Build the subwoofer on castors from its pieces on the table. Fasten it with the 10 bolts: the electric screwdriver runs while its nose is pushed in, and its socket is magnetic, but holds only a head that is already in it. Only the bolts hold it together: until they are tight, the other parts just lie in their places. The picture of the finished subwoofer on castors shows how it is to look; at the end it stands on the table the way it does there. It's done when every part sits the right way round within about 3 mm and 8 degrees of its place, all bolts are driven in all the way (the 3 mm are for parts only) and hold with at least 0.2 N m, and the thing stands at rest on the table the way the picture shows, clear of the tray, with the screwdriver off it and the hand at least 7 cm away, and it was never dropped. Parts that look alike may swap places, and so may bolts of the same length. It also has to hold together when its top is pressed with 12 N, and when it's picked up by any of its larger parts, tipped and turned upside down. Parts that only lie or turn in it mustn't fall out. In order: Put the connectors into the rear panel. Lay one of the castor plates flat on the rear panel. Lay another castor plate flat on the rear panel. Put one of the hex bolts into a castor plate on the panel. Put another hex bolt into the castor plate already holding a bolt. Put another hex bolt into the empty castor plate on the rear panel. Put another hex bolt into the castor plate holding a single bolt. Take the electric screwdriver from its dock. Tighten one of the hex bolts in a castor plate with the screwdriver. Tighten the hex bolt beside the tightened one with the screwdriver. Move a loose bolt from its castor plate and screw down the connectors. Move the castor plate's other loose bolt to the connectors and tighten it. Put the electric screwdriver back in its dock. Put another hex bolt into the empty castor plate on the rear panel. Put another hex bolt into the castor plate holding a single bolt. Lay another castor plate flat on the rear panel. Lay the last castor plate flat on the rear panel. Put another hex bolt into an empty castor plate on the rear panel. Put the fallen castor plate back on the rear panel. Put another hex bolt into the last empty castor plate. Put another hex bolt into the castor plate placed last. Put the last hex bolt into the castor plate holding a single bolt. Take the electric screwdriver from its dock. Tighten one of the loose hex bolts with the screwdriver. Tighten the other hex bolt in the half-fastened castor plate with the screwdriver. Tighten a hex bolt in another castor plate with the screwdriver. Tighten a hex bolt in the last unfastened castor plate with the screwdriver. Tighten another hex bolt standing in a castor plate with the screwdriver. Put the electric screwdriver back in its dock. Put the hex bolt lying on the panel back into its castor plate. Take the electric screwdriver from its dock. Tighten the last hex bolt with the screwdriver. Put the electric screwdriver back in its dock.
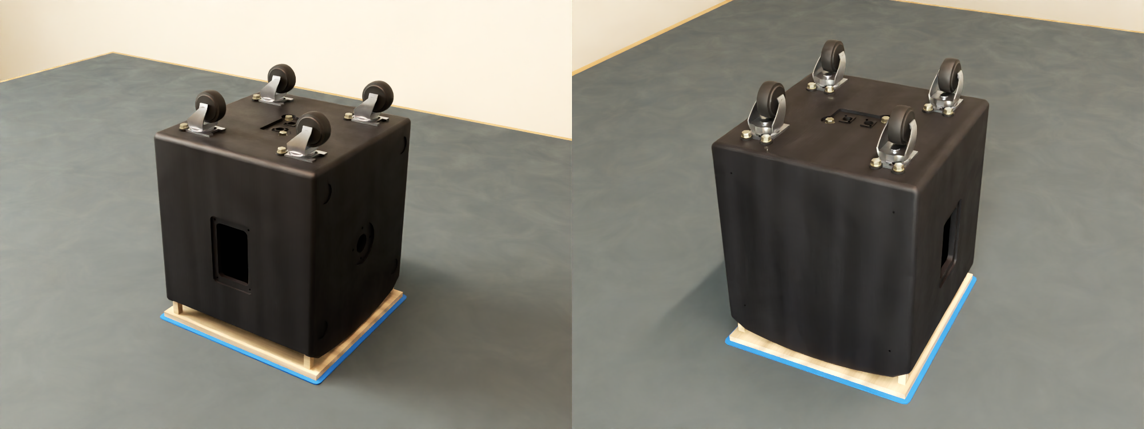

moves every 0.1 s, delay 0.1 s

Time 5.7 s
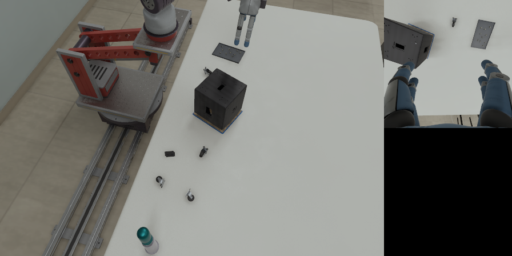C558 R549674471500600499526501596126t518426647i518574647m482574647r482426647e479579526

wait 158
R499500499
R496500494500502500500
R492501488500504500500t500502500i500499500m500499500r500501500
R484500477500506500500t500505500i500495500m500495500r500505500
R477499468499509500500t500508500i500492500m500492500r500508500
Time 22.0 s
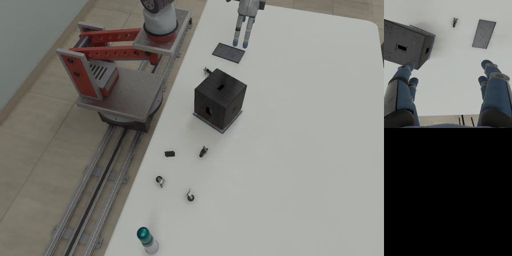C558 R547674468500600500529500596126t518427647i518573647m482573647r482427647e479579525

R471498460499512499500t500510500i500490500m500490500r500510500
R469500456499513499500t500510500i500490500m500490500r500510500
R467505456499514500500t500508500i500489500m500489500r500511500
R466510458499514500500t500506500i500489500m500489500r500511500
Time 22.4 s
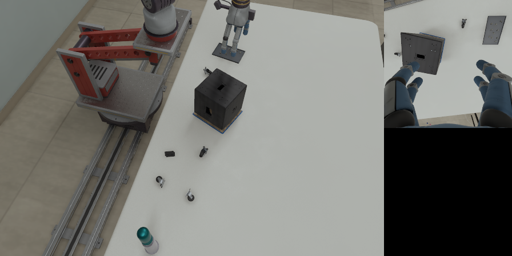C558 R536673453501600499543500590108t518438647i518562647m482562647r482438647e477580521

R468511459499514500500t500505500i500489500m500489500r500511500
R470512459499514500500t500506500i500489500m500489500r500511500
R470514458499514500500t500506500i500489500m500489500r500511500
R469515457499513500500t500507500i500489500m500489500r500511500
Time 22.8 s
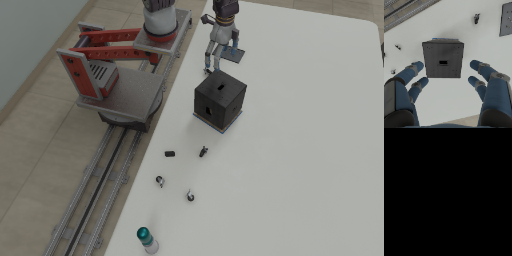C558 R523678435501600498561501579088t518446647i518549647m482549647r482451647e477582512

R469516458499513500500t500508500i500489500m500489500r500511500
R468516460498514500500t500509500i500489500m500489500r500511500
R468517461498514500500t500509500i500488500m500488500r500512500
R469518461499513500500t500508500i500488500m500488500r500512500
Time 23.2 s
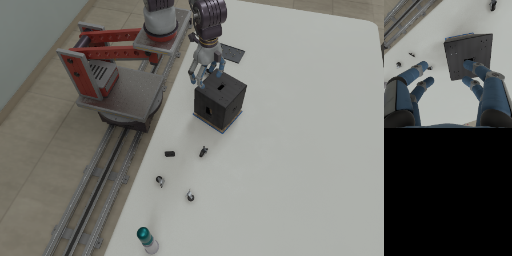C558 R510684417501600497575501566066t518455647i518537647m482537647r482463647e476586500

R470519460499513500500t500509500i500488500m500488500r500512500
R472520462499514500500t500510500i500488500m500488500r500512500
R474525465499514500500t500511500i500494500m500494500r500506500
R477531468499514500500t500511499i500494499m500494499r500506499
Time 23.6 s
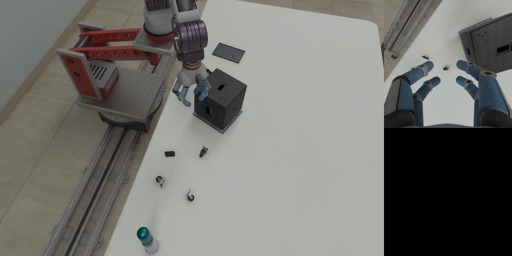C558 R499691403501600496585501552044t518465647i518524647m482524647r482476647e474593487

R479536472498514500500t500511499i500495499m500495499r500505499
R480539475498513500500t500511500
R480543478499513500500t500505498i500491497m500491497r500509497
R481545480499514499500t500512496i500480492m500480492r500520492
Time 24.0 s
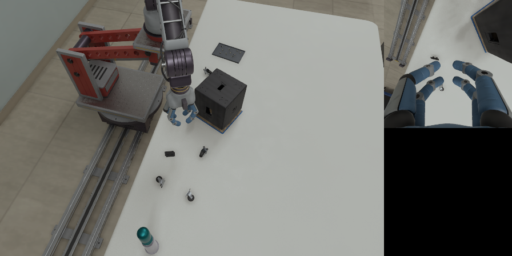C558 R489706389500600495595501532021t518480646i518516646m482516646r482484646e472602475

R481545479499514499500t500518491i500471485m500471485r500529485
R481543477499513500500t500516494i500478489m500478489r500522489
R483540477499512500500t500495504i500514506m500510504r500490504
R486534480498511500500
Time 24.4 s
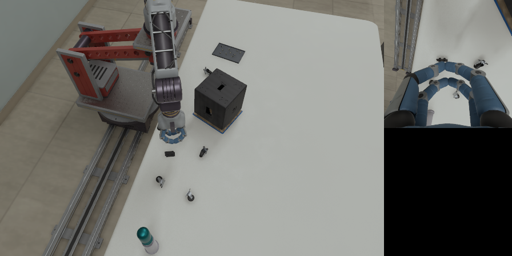C558 R481725379500600494599501513000t518490643i518500640m482505642r482495642e469613462

R490526485499508500500
R494517491499505500500
R498508495
hold
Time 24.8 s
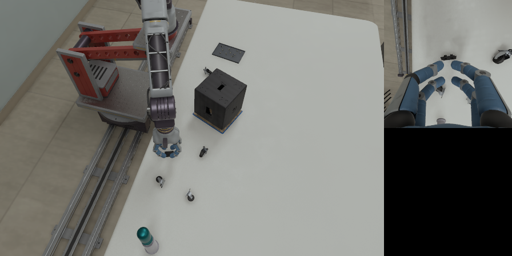C558 R476736372500600493600500500014t518485647i518514646m482515646r482485646e468622455

R500500500500500500500
hold
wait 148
B500492500
B500477499
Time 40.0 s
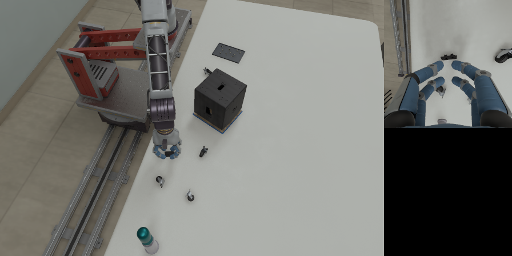C558 R476737372500600493600500500014t518485647i518515646m482515646r482485646e468623455

B501461499
B501453499
B501455499
B501465499
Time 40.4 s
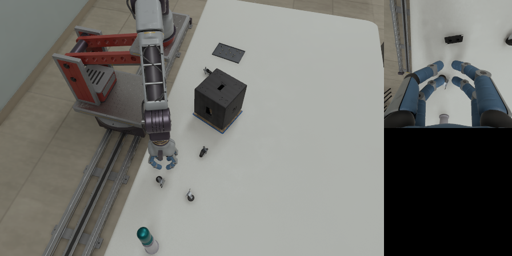C558 R472737359500600493600500500014t518485647i518515646m482515646r482485646e464623442

B500482500
hold
hold
hold
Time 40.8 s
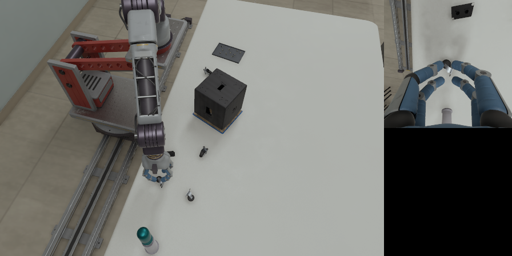C558 R470737349500600493600500500014t518485647i518515646m482515646r482485646e461623432

hold
hold
hold
hold
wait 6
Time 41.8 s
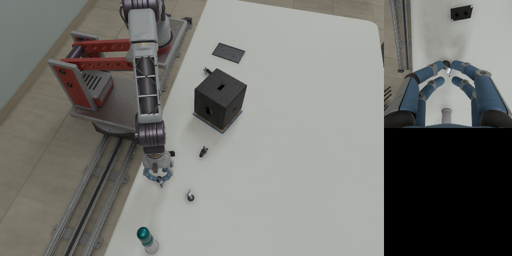C558 R470737350500600493600500500014t518485647i518515646m482515646r482485646e462623433

R500498500
R500496501500501501500
R501493502500506502500
R501493503500512504500
R501495504500519507500
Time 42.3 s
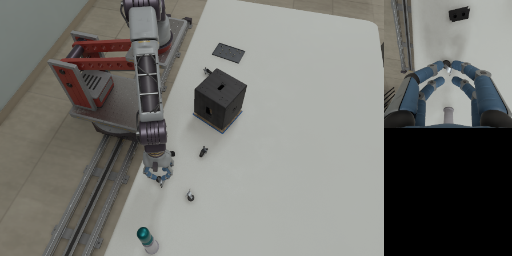C558 R470735350497600493600502494014t518485647i518515646m482515646r482485646e462622434

R501499506500525509500
R502501507500529510500
R501502507499531511500
R501502507499532512500
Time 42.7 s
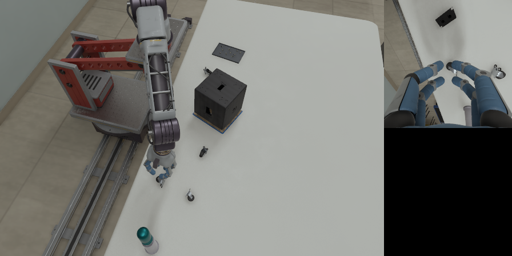C558 R470734353483598496590514458014t518485647i518515646m482515646r482485646e467622434

R501501507500532512500
R502502508500532511500
R502503508500532511500
R502503508500532512500
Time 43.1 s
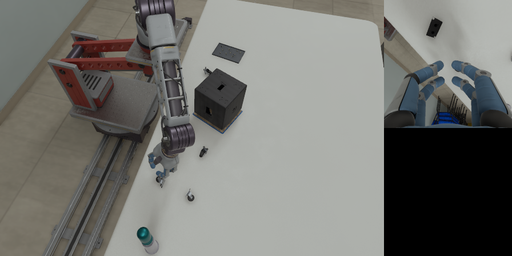C558 R470735357467594507559526423014t518485647i518515646m482515646r482485646e472627432

R503502508500532512500
R503502508499531511500
R502502508499529511500
R502502508500530511500
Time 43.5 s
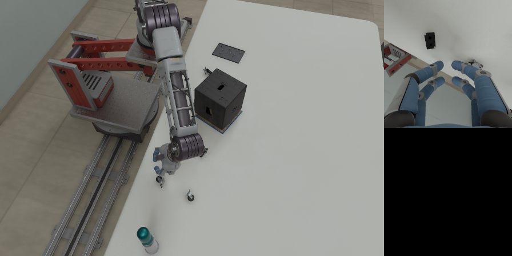C558 R471736360459588523514531406014t518485647i518515646m482515646r482485646e476636428

R503502508500531511500
R504503508500532511500
R504503509500532511500
R504502508500532511500
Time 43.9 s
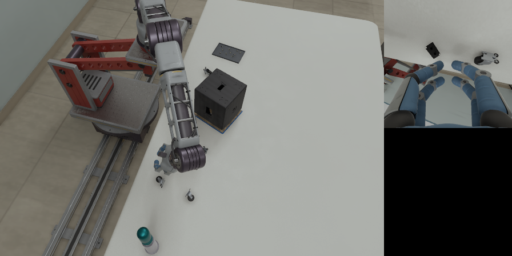C558 R472736364460582541467529410014t518485647i518515646m482515646r482485646e477646423

R504501507500531511500
R504502507500531511500
R504503507500532511500
R504503507500532511500
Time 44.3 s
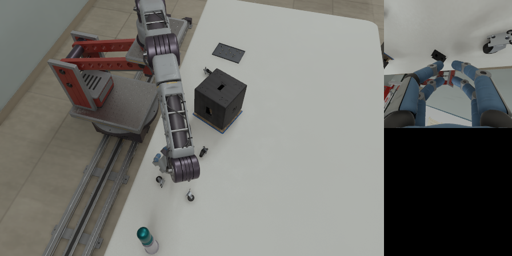C558 R474737368470577556427519434014t518485647i518515646m482515646r482485646e475656420

R504503507500532511500
R504502507500530511500
R504502507500527510500
R503501505500520507500
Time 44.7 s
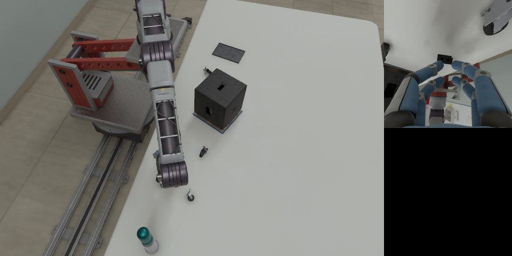C558 R476738371485574566404505473014t518485647i518515646m482515646r482485646e471661418

R502500502500513504500
R501501501500507502500
hold
hold
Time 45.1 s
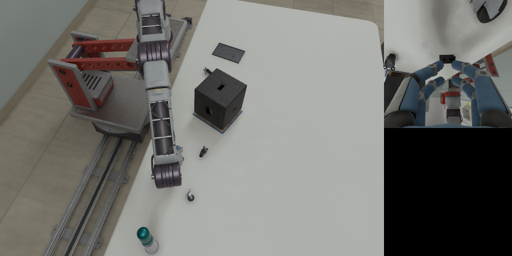C558 R477738372493573568401499490014t518485647i518515646m482515646r482485646e468660417

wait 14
R500502503
R499506511500499500500
R499509516499498500500
R500509512
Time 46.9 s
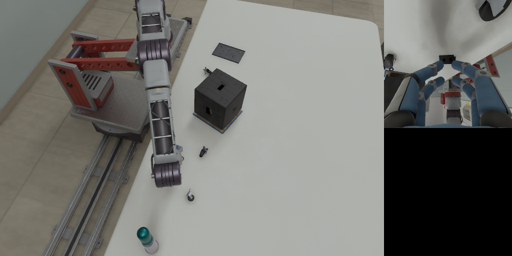C558 R477739374492573568401500489014t518485647i518515646m482515646r482485646e468658418

R500508505500499500500
R500506501
R501504501
hold
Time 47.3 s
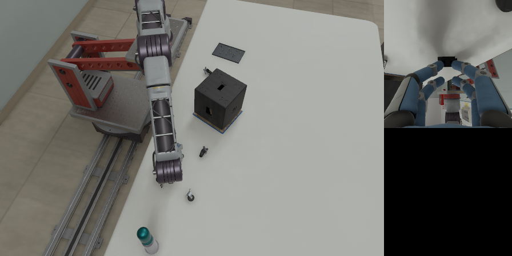C558 R477743377491573567401500487014t518485647i518515646m482515646r482485646e469655419

R500500500
hold
hold
hold
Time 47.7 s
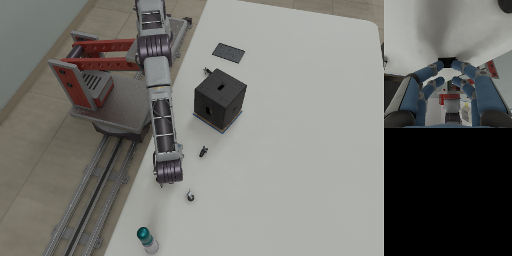C558 R477743377491573567401500487014t518485647i518515646m482515646r482485646e469655419

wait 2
Rt500504500i500497500m500497500r500503500
Rt500506500i500496500m500496500r500504500
Ri500496500m500496500r500504500
Rt500506500i500495500m500496500r500504500
Rt500501499i500500499m500496500r500504500
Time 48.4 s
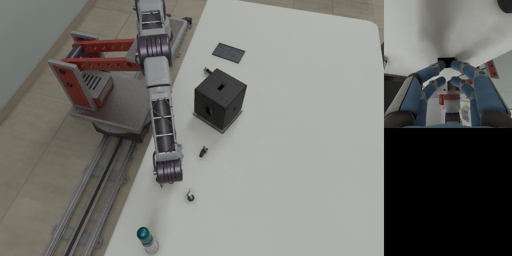C558 R477743377491573567401500487009t518488647i518513647m482512646r482488646e469655419

Ri500500499m500496500r500504500
Rt500500499m500495500r500505500
Rm500495500r500505500
Rt500503499i500496499m500498499r500502499
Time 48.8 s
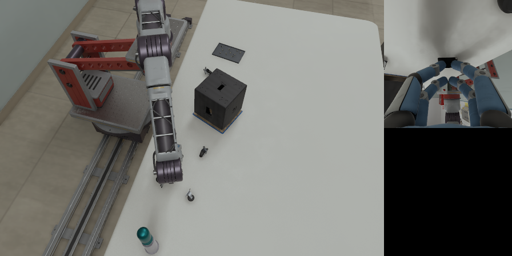C558 R477743377491573567401500487009t518489647i518514647m482508646r482492646e469655419

Rt500507497i500491497m500493496r500507496
hold
hold
hold
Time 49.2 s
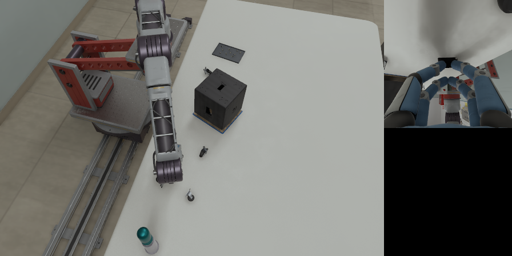C558 R477743378491573567401500487009t518489647i518514647m482506646r482494646e469655419

hold
Rm500494498
R500499500
R500497501498500500500
R500494502495500499500
R500493503491500499500
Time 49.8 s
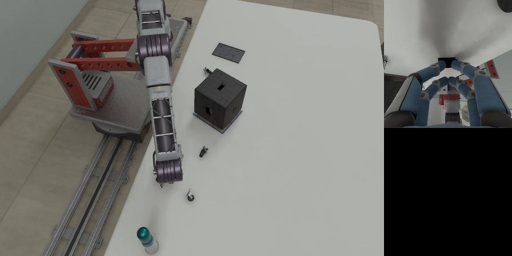C558 R477743378491574567401499487009t518489647i518514647m482506646r482494646e469654419

R500494504487500499500
R500494505483500498500
R499494505480500498500
R498495505479500498500
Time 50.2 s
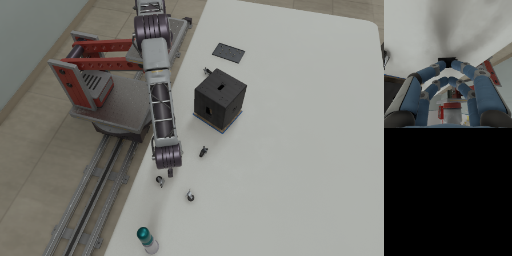C558 R477741379492583556401499487009t518489647i518514647m482506646r482494646e468638425

R499496505478500498500
R499497505479500497500
R500497505481500498500
R499498504484500498500
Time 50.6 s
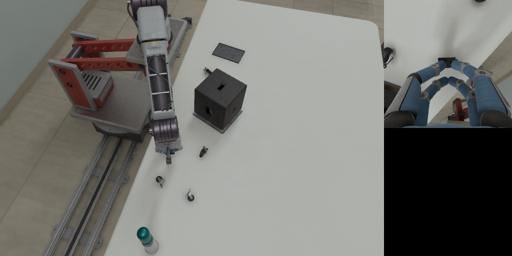C558 R477739380496597525401500487009t518489647i518514647m482506646r482494646e467619436

R500498503489500499500
R499499501494500499500
hold
R500500500499500500500
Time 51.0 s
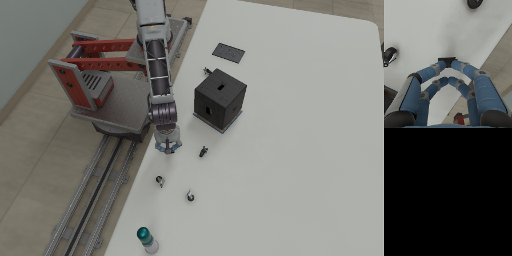C558 R476739381498600509401500487009t518489647i518514647m482506646r482494646e466611443

hold
hold
hold
hold
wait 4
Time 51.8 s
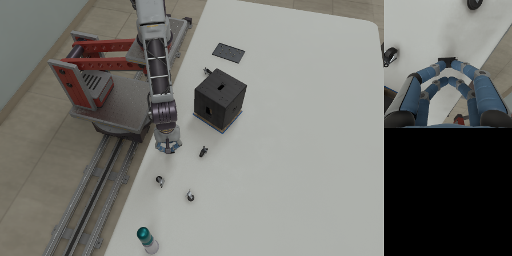C558 R476739381498600508401499487009t518489647i518514647m482506646r482494646e466611443

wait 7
R501495502500499500500
R502490503500497500500
R505481505500495500500
R508474508500493500500
R511466512500492500500
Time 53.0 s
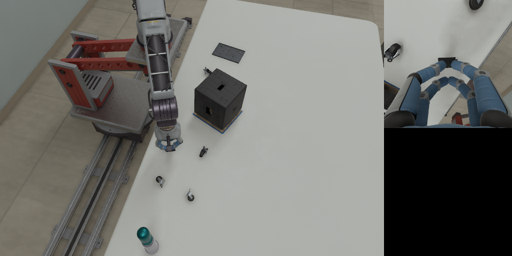C558 R477735382498600508401499483009t518489647i518514647m482506646r482494646e466608445

R512463515500490500500
R513459517500489500500
R514457517501488500500
R516458518501488500500
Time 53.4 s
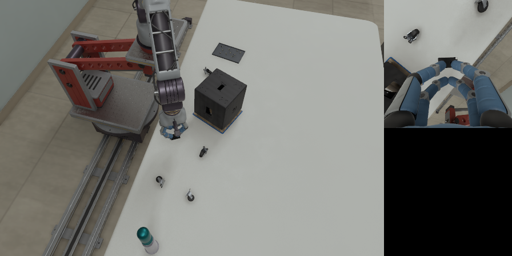C558 R482720388497600507405499470009t518489647i518514647m482506646r482494646e467599456

R518460519501488500500
R521467522500489500500
R524475526500489500500
R526482529501489500500
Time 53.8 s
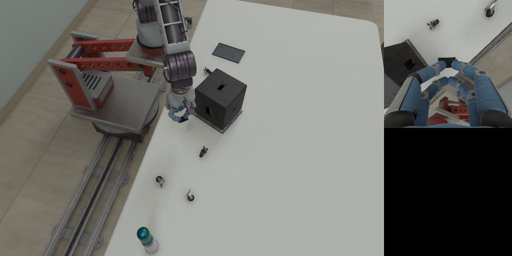C558 R489703396496600507411499454009t518489647i518514647m482506646r482494646e468591469

R528484530501490500500
R531486531501489500500
R534485532500489500500
R534489534500488500500
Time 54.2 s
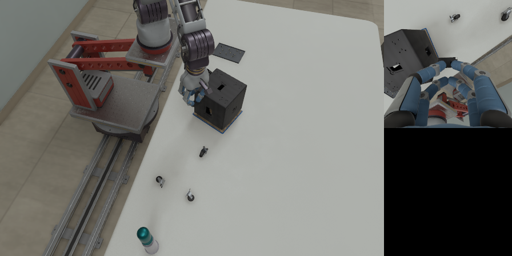C558 R501696409494600506419499441009t518489647i518514647m482506646r482494646e471586479

R533494535500488499500
R530503532501489499500
R527510529501490500500
R522514523501492500500
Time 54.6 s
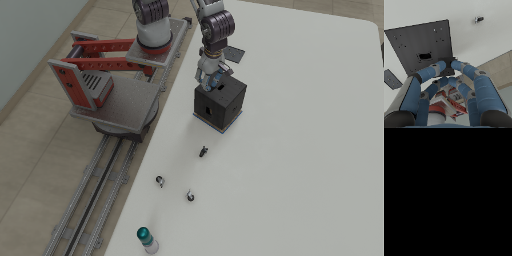C558 R515694423494600505431499428009t518489647i518514647m482506646r482494646e474583488

R517512518500494500500
R510510511500496499500
R506506506
R502504502
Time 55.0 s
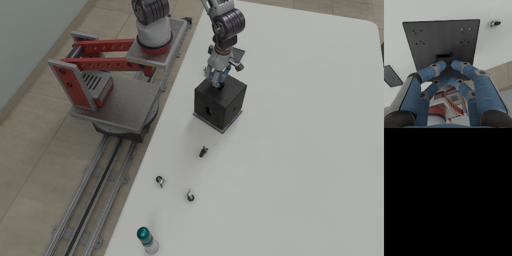C558 R522699431493600504438499422009t518489647i518514647m482506646r482494646e477584489

hold
hold
hold
hold
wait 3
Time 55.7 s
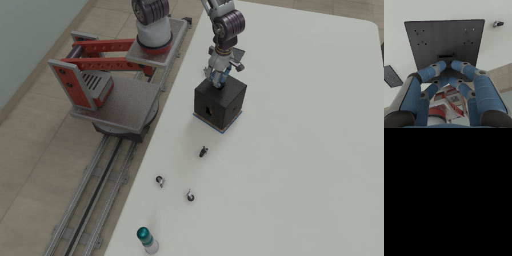C558 R522700432493600505438499422009t518489647i518514647m482506646r482494646e477584489

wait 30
R502503501
R503506502500501501500
R503507502
R502506501
R501504501
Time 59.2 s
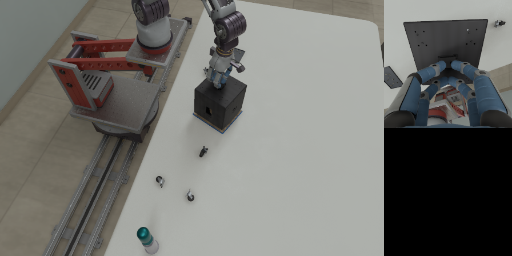C558 R523702432492600505437499422009t518489647i518514647m482506646r482494646e479584488

R501503500
hold
hold
hold
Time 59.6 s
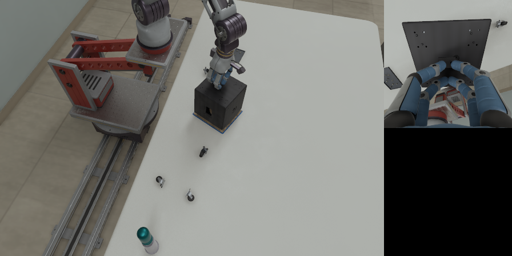C558 R524703432492600505437499422009t518489647i518514647m482506646r482494646e479585488

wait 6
R499500501500501500500
hold
R499501501
R500502501
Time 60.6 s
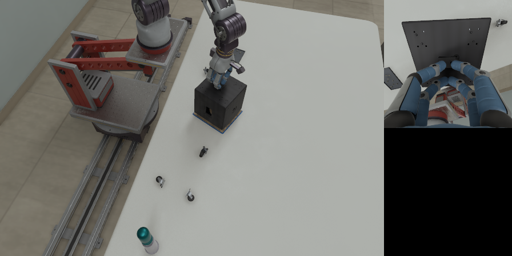C558 R523703432493600505437499423009t518489647i518514647m482506646r482494646e479585488

R500502500
hold
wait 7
R500501500
R501502501499500500500
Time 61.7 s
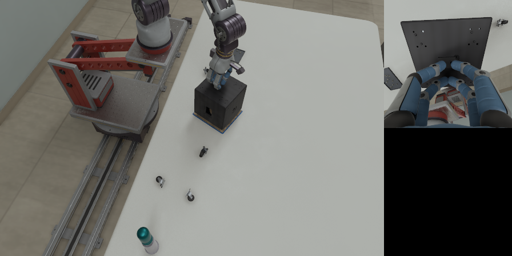C558 R523704433493600505437499423009t518489647i518514647m482506646r482494646e479585488

hold
R501501501
R501501500t500506498
hold
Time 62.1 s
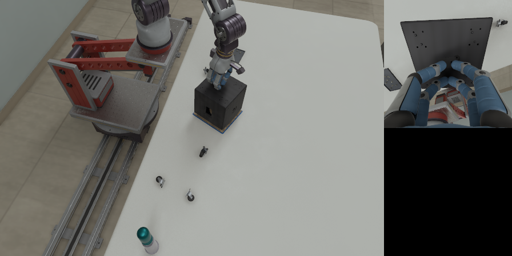C558 R524704433493600504437498423009t518490646i518515647m482506646r482494646e480585488

R500501500
hold
hold
hold
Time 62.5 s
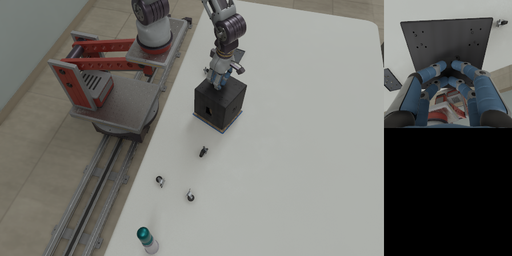C558 R524704433493600504437498423009t518490647i518515647m482506646r482494646e480585488

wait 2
Rt500505498i500491497m500496498r500504498
Rt500500499i500495498m500502499r500498500
Rt500496500i500499499m500508500r500492501
Rt500495500i500501500m500509501r500491501
Rt500495501i500501500
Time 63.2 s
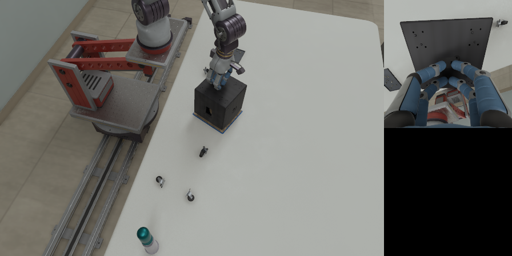C558 R524704433493600504437498423011t518488646i518515647m482510646r482490646e480585488

hold
Rt500497500
R500501500
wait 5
Rt500499501i500501500
R499500501
R498500501
